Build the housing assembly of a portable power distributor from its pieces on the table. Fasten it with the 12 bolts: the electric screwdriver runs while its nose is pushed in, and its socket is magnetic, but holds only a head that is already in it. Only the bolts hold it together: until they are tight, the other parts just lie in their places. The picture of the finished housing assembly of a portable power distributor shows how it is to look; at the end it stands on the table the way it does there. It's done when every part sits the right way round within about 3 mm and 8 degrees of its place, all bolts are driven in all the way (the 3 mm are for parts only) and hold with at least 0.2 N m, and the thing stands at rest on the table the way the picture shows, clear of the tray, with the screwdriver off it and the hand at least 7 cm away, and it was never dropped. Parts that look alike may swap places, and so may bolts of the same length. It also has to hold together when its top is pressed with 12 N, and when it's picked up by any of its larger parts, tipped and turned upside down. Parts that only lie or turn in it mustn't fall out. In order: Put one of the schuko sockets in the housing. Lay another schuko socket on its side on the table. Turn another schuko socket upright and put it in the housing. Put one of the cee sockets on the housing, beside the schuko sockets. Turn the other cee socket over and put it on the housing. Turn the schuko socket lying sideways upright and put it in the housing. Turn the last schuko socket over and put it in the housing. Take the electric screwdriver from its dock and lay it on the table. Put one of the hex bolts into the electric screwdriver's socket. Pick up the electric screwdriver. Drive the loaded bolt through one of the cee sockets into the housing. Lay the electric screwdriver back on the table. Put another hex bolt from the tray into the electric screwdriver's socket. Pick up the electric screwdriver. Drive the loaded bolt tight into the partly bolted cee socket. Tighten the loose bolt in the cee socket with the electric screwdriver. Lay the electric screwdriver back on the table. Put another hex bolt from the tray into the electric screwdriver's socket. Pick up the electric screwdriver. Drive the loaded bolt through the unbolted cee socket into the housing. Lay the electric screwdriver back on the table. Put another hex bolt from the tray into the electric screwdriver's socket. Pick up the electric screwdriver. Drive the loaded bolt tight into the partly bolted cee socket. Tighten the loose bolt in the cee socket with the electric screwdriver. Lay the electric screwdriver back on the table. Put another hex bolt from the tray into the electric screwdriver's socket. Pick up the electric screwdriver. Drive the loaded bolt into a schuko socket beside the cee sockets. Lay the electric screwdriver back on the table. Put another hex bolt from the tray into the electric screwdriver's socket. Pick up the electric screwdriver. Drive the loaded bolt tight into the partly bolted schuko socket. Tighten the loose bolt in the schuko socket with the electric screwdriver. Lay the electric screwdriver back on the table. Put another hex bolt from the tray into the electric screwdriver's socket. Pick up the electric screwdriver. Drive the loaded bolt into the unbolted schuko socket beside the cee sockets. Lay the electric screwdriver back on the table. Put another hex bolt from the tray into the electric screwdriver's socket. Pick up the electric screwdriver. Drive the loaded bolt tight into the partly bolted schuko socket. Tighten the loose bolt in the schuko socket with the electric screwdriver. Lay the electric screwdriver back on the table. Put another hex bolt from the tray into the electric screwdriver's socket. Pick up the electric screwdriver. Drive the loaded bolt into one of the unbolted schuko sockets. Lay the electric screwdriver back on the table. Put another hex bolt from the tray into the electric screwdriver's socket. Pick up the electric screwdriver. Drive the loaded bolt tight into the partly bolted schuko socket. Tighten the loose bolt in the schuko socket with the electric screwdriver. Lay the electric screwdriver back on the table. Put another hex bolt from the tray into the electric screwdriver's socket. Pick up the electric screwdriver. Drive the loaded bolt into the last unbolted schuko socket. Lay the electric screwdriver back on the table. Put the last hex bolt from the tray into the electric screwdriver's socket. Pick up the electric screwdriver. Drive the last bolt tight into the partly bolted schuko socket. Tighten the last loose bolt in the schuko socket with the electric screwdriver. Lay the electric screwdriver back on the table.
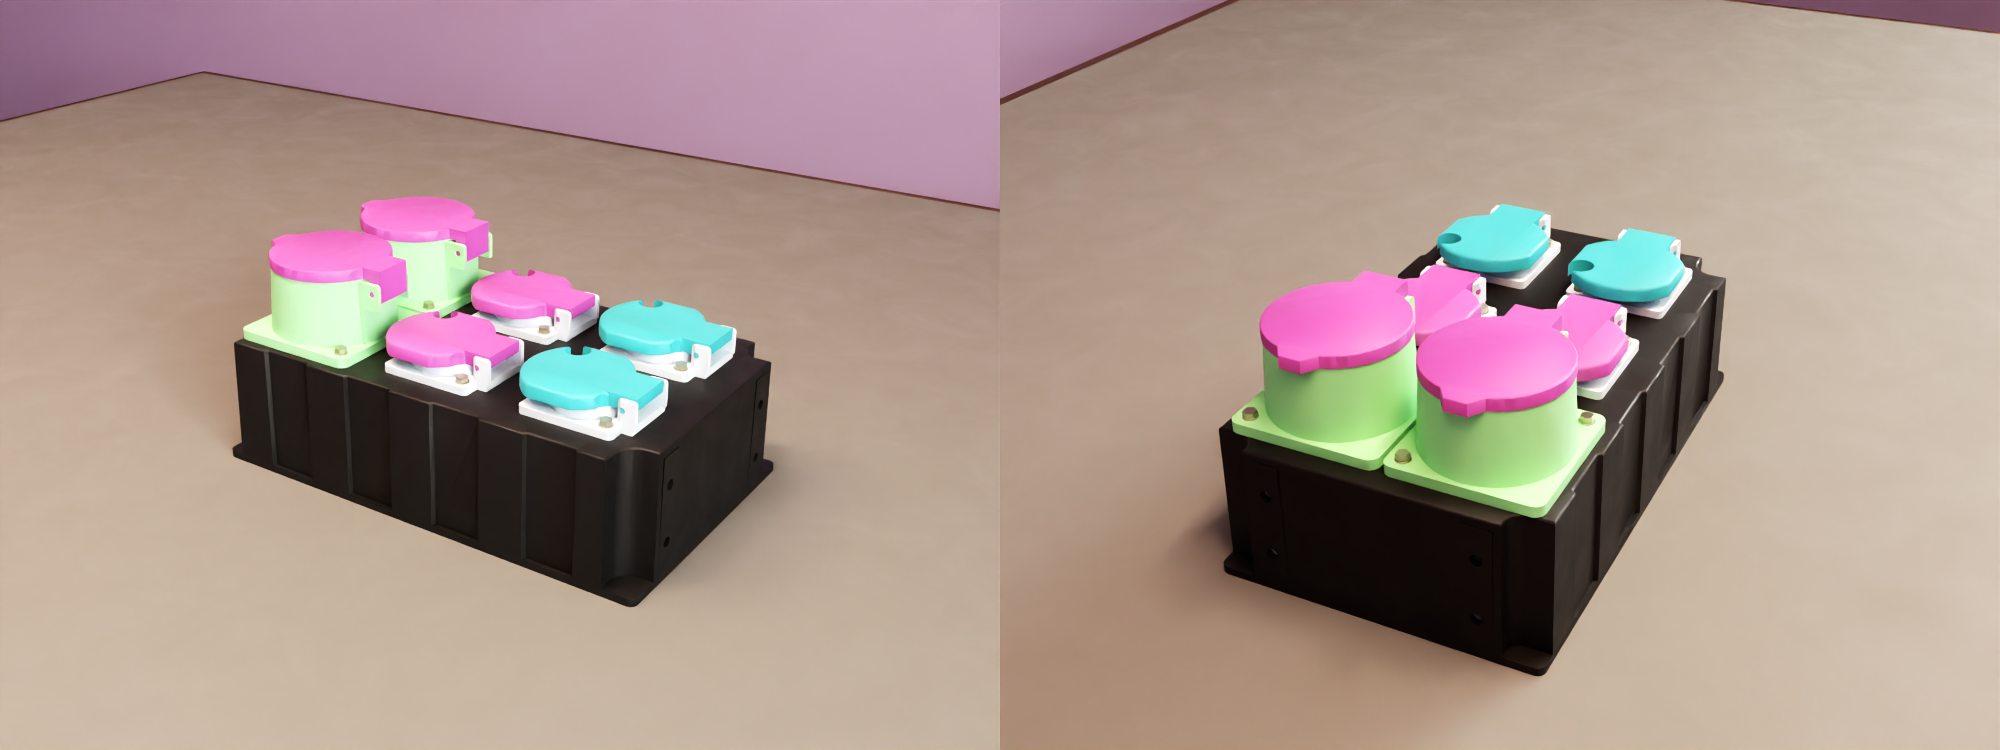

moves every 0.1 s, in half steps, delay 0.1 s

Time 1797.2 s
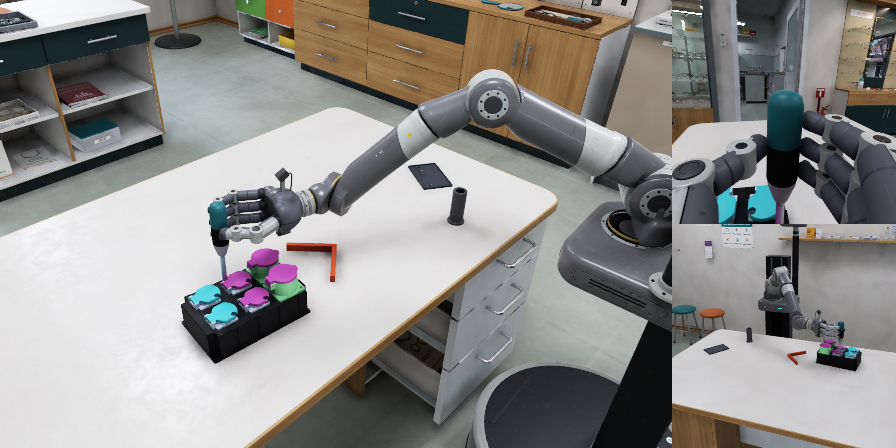C535 R441673494413499450450500587030t500472675i530525678m500525678r470525678e578613524

R500526500
hold
Rt500524491
R502524501
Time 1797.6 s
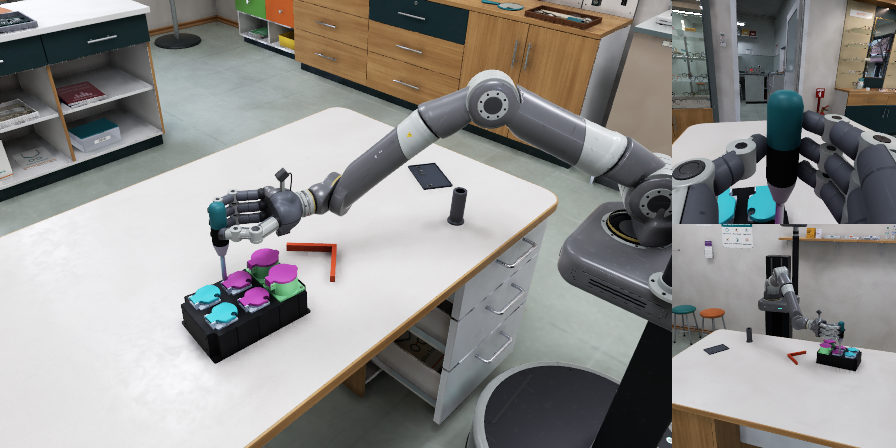C535 R441673494413499450450500587030t500472675i530525678m500525678r470525678e578613524

hold
hold
hold
R501526498
hold
hold
R502526501
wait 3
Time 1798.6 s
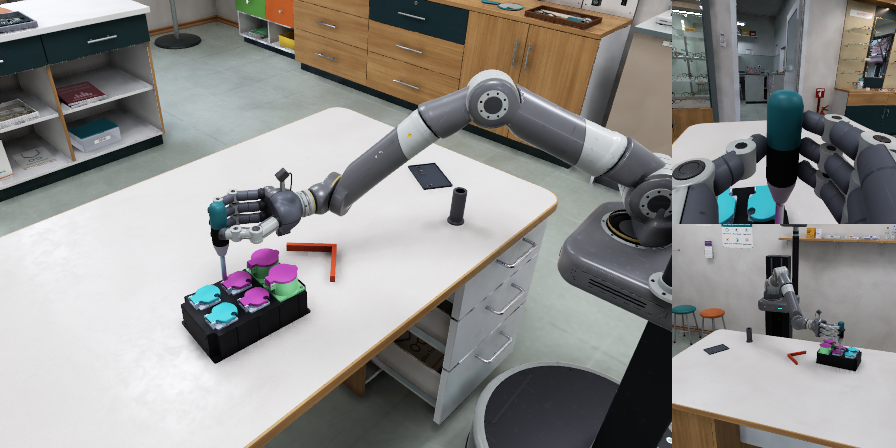C535 R441673494413499450450500587030t500472675i530525678m500525678r470525678e578613524

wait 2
R500528500
hold
Rt500525490i500486495m500486495
R503528500
Ri500486496
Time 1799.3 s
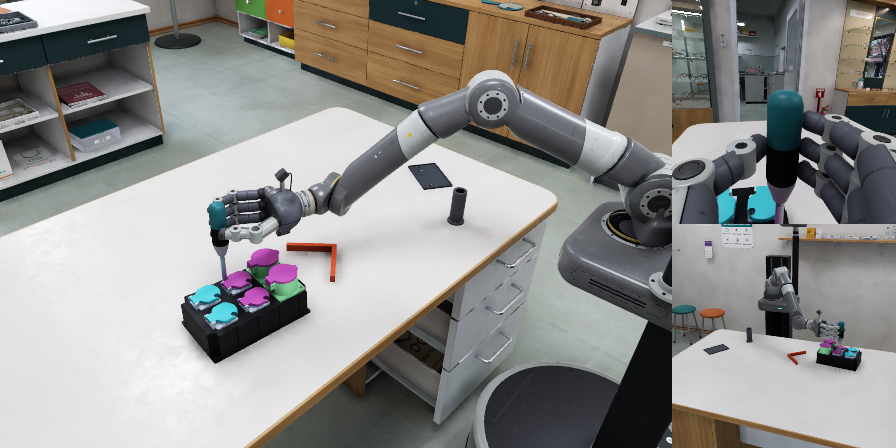C535 R441673494413498450450500587030t500472675i530525678m500525678r470525678e578613524

hold
hold
Re504516542
hold
R502506504
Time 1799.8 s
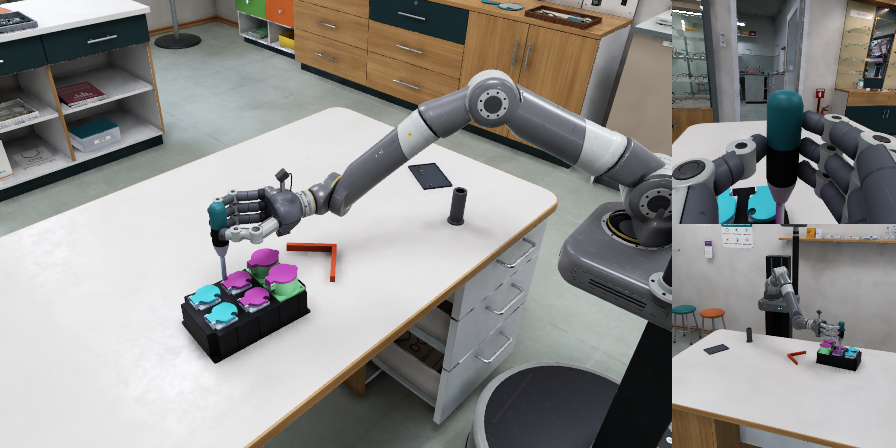C535 R441673494413498450450500587030t500472675i530525678m500525678r470525678e579614527

R503462497
R501438498
R503450503
hold
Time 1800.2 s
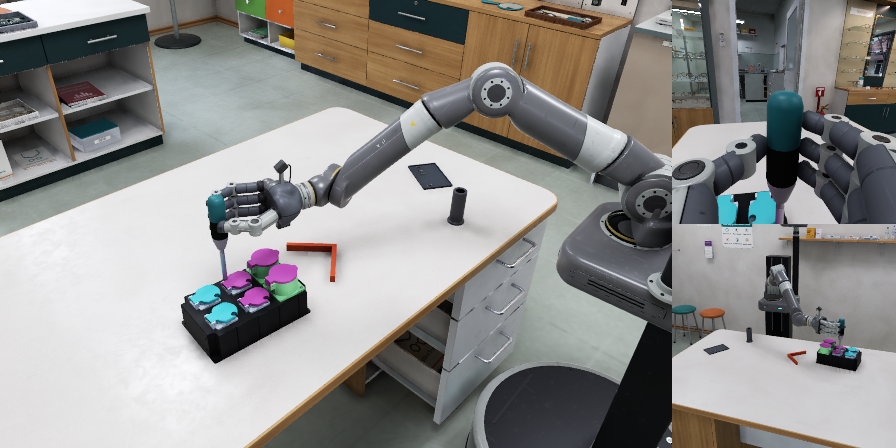C535 R441666494413500450450501587030t500472675i530525678m500525678r470525678e582609529

R498502499
hold
hold
hold
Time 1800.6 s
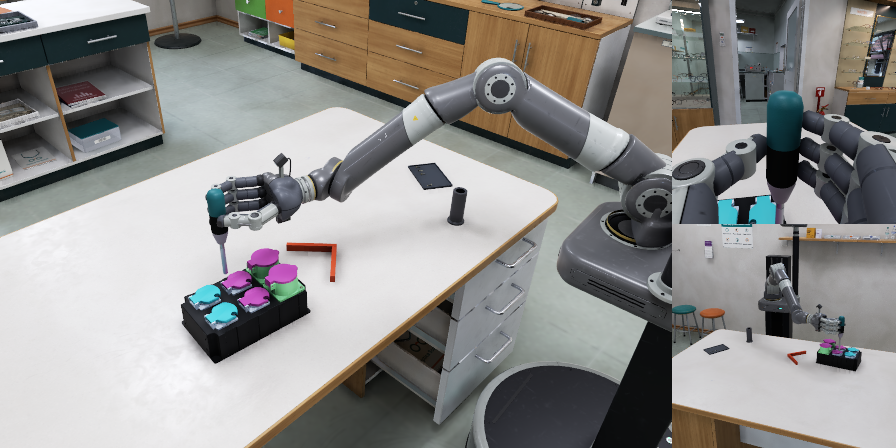C535 R441665494413501450450500587030t500472675i530525678m500525678r470525678e582608528

hold
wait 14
R502492501
R500482500
R503468503501498498500
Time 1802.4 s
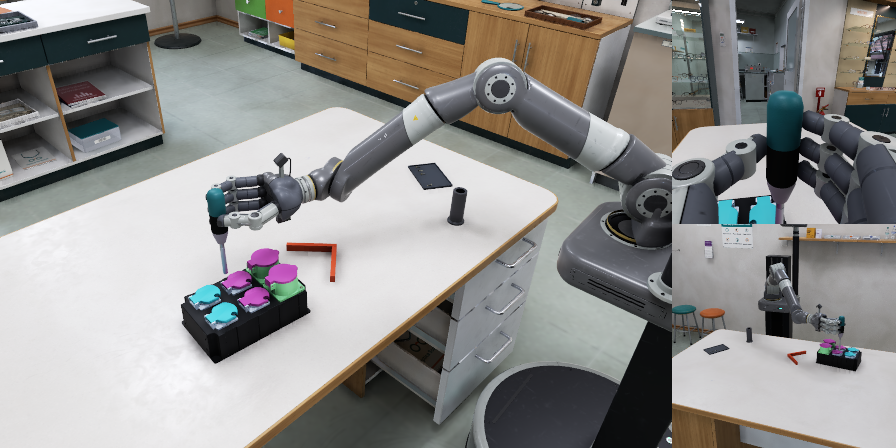C535 R441664494413501450450501587030t500472675i530525678m500525678r470525678e583607528

R512456507504494495500
R526452519508490491500
R541458529510484485500
R553472539515476479500e533456501
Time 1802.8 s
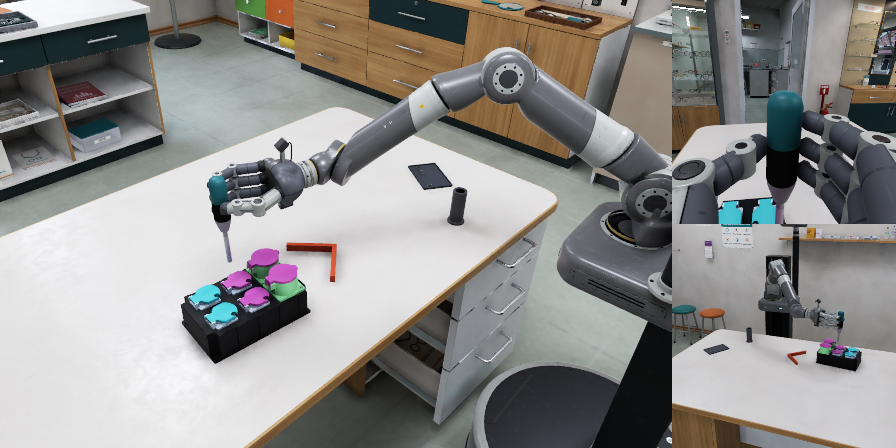C535 R444657496416505447447500585030t500472675i530525678m500525678r470525678e586601529

R565488550521472475500
R573500553525468474500
R574510554529466472500
R573518556529466472500
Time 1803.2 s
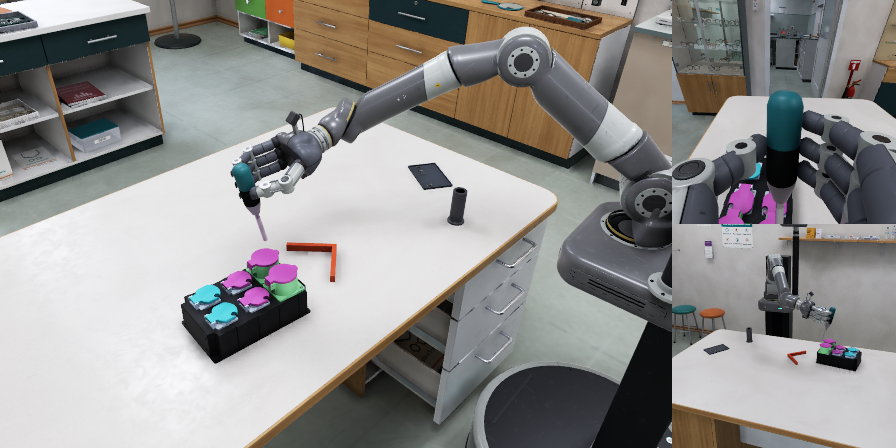C535 R458654505430527434431499573030t500472675i530525678m500525678r470525678e593593530

R574522554529468475500
R576530556529468478500e495506503
R571540552529470480500
R565552547529470480500
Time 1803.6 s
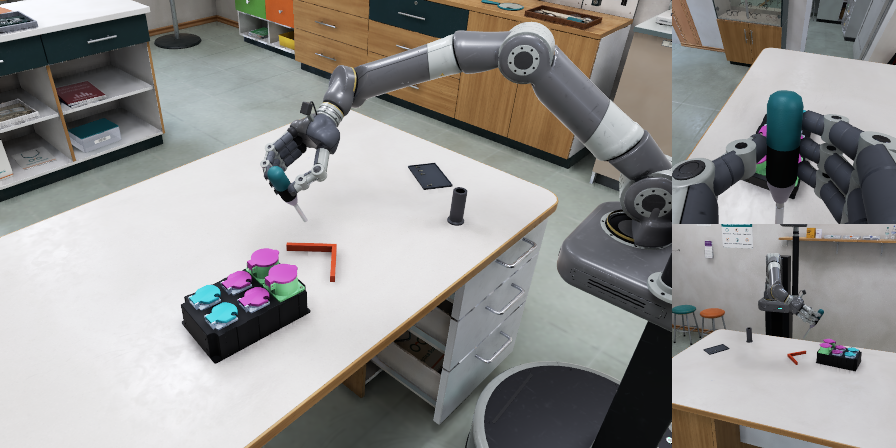C535 R477661519456556430415499552030t500472675i530525678m500525678r470525678e594592531

R562556547530470483500
R562558547529472488500
R563560543529474488500
R565564541530474489500
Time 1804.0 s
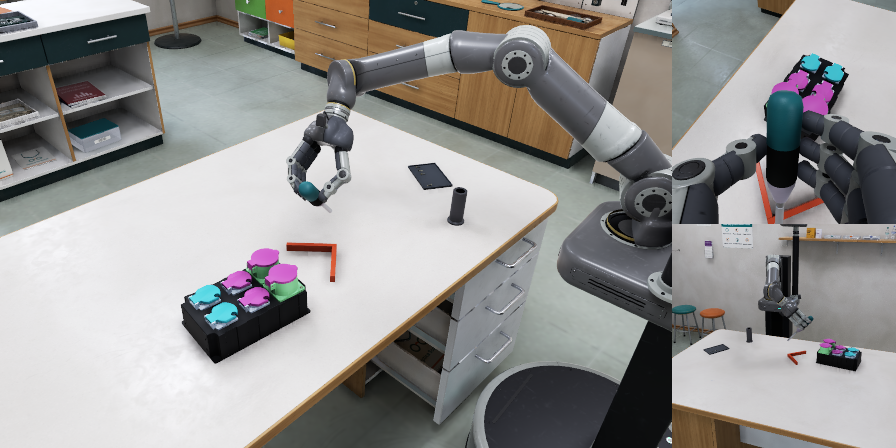C535 R491674529477575438406499534030t500472675i530525678m500525678r470525678e593594532

R563564540529472490500
R563562540530472492500
R563562540531474494500
R562562539532474496500
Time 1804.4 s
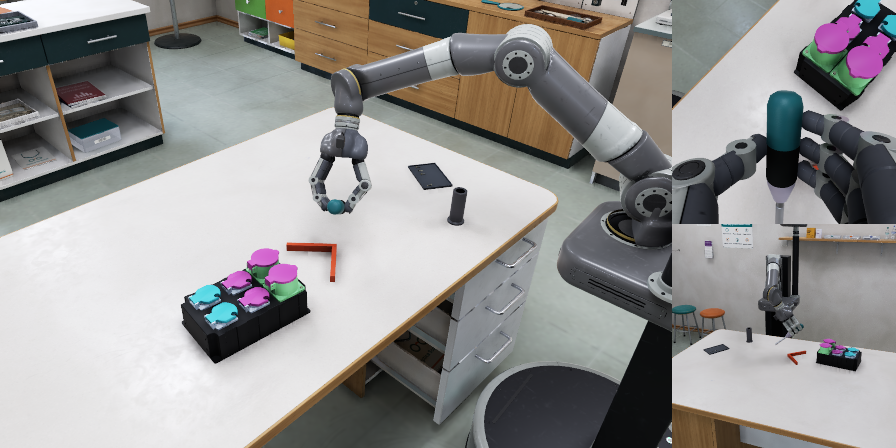C535 R505688538492588453401499515030t500472675i530525678m500525678r470525678e594592530

R563564540532474496500
R563562540531472497500
R565560541531472500500
R565558544531474503500e513478472
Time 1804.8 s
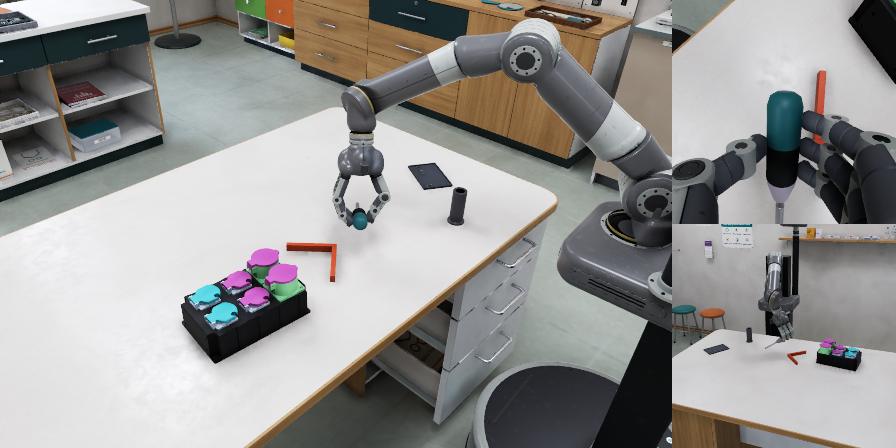C535 R517701546500596471400499497030t500472675i530525678m500525678r470525678e595589527

R562558541530476504500
R557556538527478502500
R548550527522484502500
R534542515516488503500
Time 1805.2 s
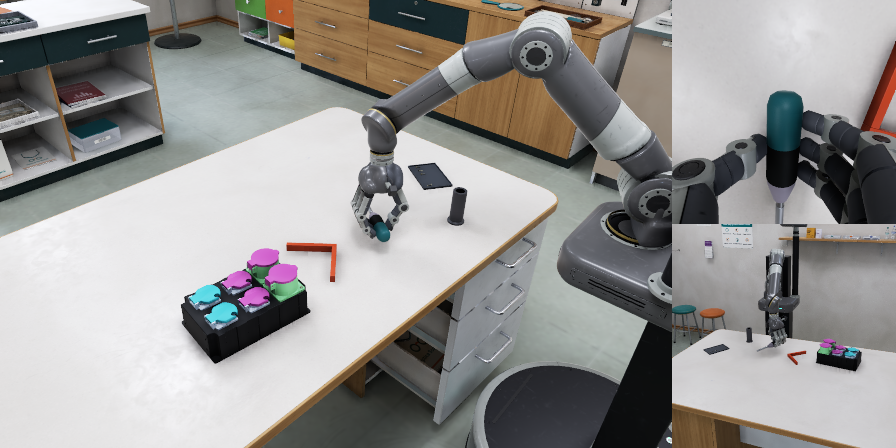C535 R530714556501600492402500479030t500472675i530525678m500525678r470525678e598585523

R517530504
R506518500
R500510500503498500500
R498504499
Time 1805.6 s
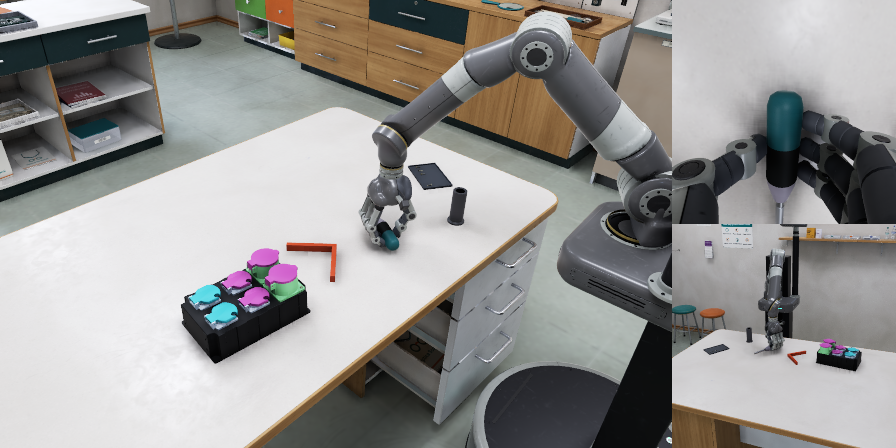C535 R534722558500600499403500474030t500472675i530525678m500525678r470525678e597585522

hold
hold
hold
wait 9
R501500498t500513496i500493498m500493498r500493498
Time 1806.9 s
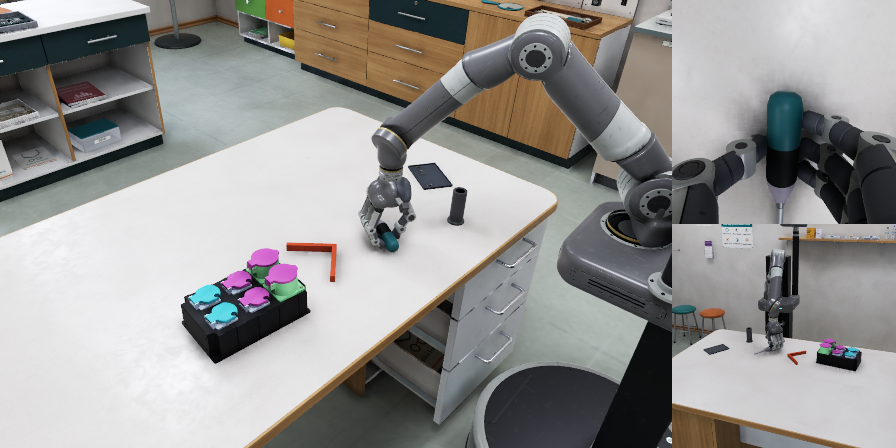C535 R534722558500600500404500473030t500472675i530525678m500525678r470525678e597586522

Rt500501500i500499500m500499500r500499500
Rt500498500i500501500m500501500r500501500
Rt500498500i500503500m500503500r500503500
Rt500497500i500504500m500504500r500504500
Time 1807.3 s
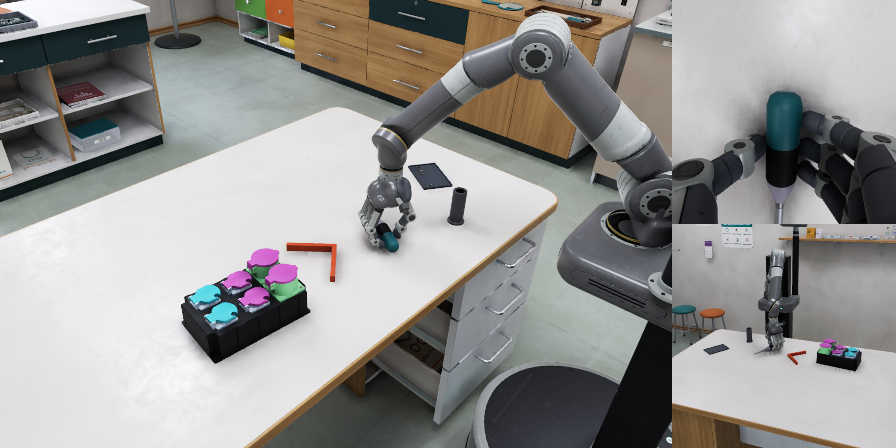C535 R534722558500600500404500473034t500469676i530526679m500526678r470526678e597586521

Rt500493500i500509500m500509500r500509500
Rt500489500i500510500m500510500r500510500
Rt500492500
Rt500496500
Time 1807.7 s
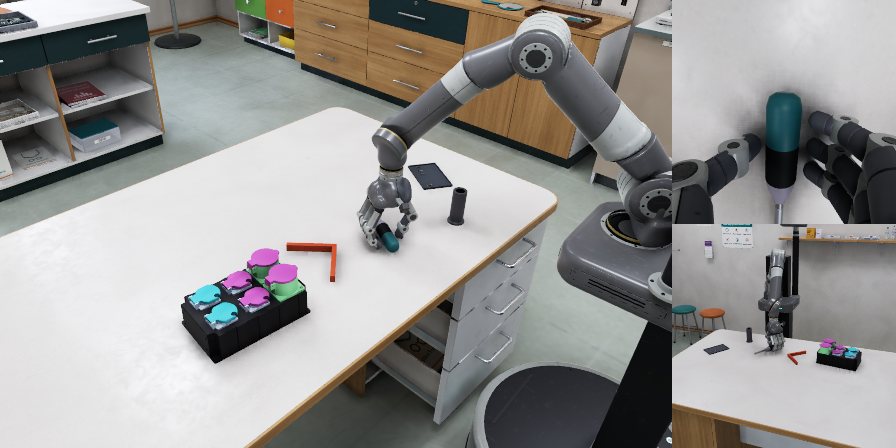C535 R534722558500600500404500473053t500461676i530536679m500536678r470536678e597586521

hold
R500486500
R501462498
R501442498
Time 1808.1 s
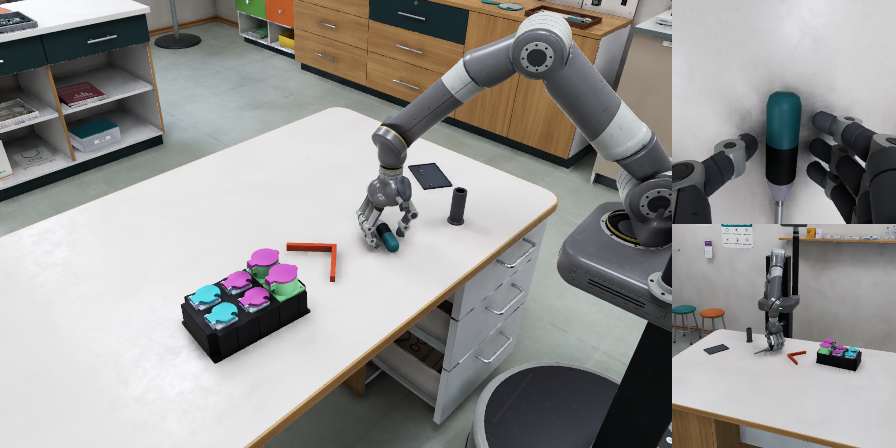C535 R534719557500600500404500473055t500460676i530538679m500538678r470538678e599584521

R500434500
R499450502
R500478500
R500496500
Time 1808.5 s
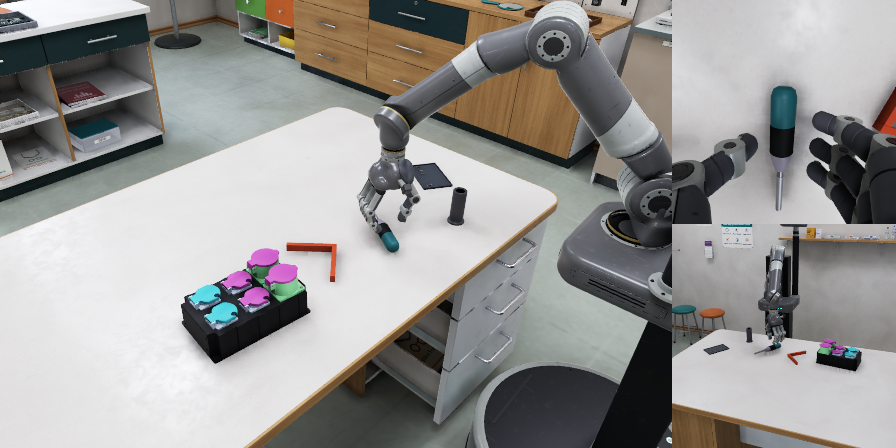C535 R534708557500600500404500473055t500460676i530538679m500538678r470538678e603579519

hold
hold
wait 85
Ri500502500m500501500r500502500
Rt500490504i500515502m500510503r500514502
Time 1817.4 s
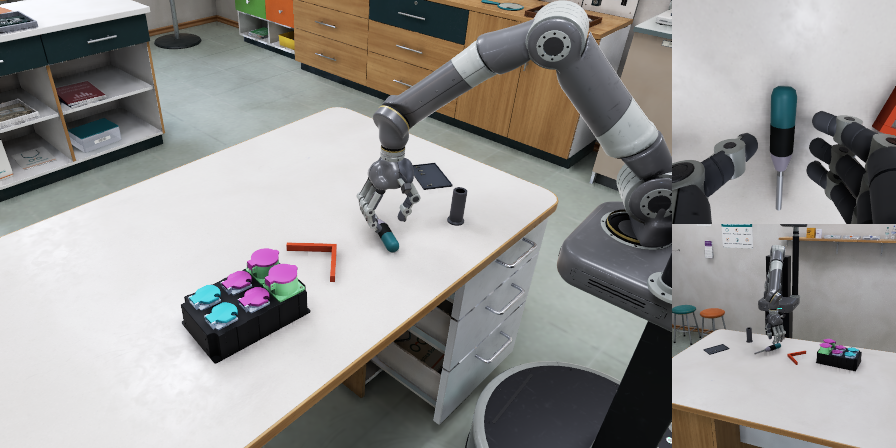C535 R534708557500600500404500473055t500460676i530538679m500538678r470538678e603579519

Rt500471505i500540502m500528504r500544501
Rt500460503i500572486m500538502r500564491
Rt500459497i500564480m500536498r500560483
Ri500537484m500527495r500544478
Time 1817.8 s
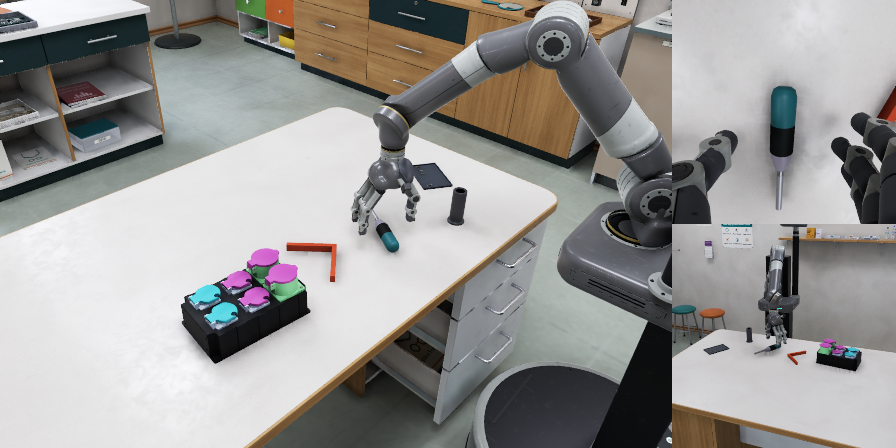C535 R534708557500600500404500473128t500424681i530604671m500575682r470599673e603579519

Ri500517489r500523486
Rt500491497i500509493r500513490
Rt500495498i500508493r500505496
hold
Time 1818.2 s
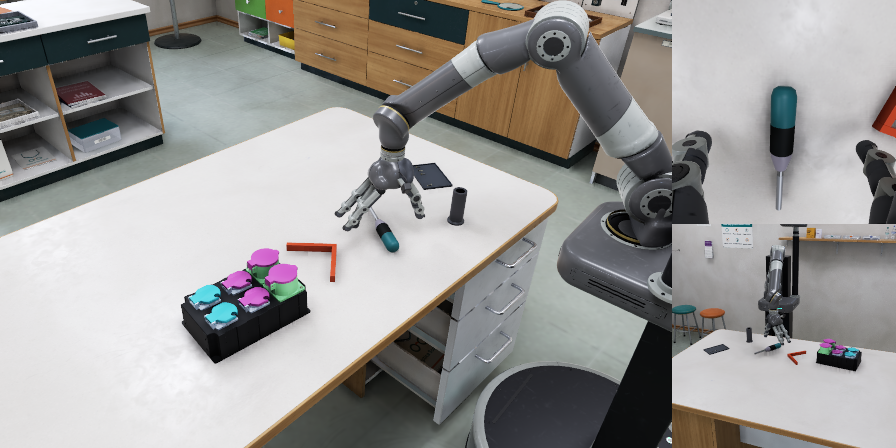C535 R534708557500600500404500473152t500409676i530621660m500589678r470623658e603579519

Ri500503498m500501500r500504497
Rr500503497
Rt500502500m500497500
R504500508500504500500t500511500m500488500
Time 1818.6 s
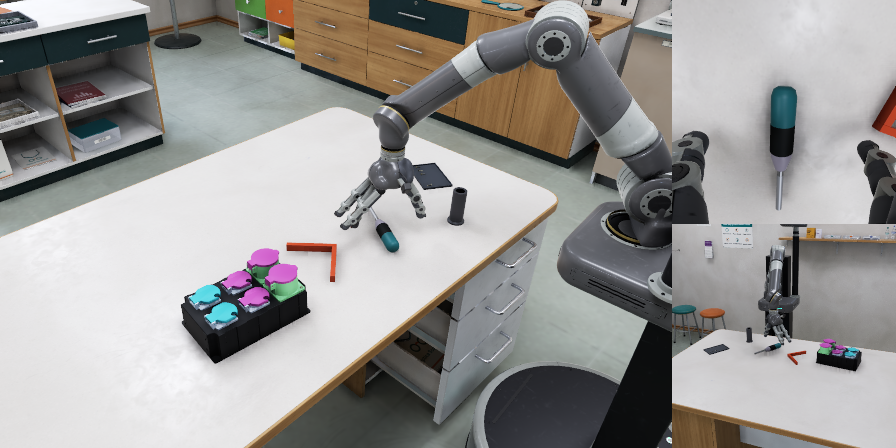C535 R534708557500600500404500473152t500407676i530625656m500591678r470624657e603579519

R509502518500510500500t500512500m500488500
R513504534499518502500t500511500m500489500
R517504551499526502500t500508499m500488500
R526504569497536500500t500507500m500488500
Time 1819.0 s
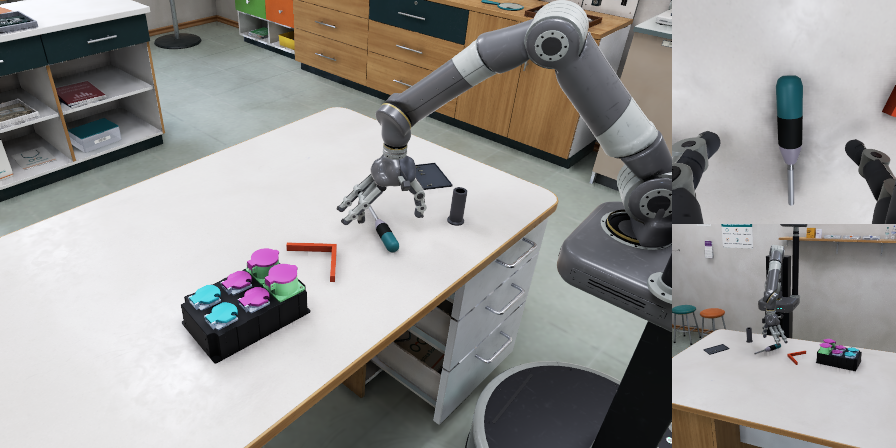C535 R536709563500600500401500483132t500421676i530625657m500576678r470625656e603580521

R537504580499542502500t500506500m500488500e498508524
R537506586499546502500t500507500m500488500
R535510586499548502500t500507499m500488500
R532512587499546502500t500508499m500488500
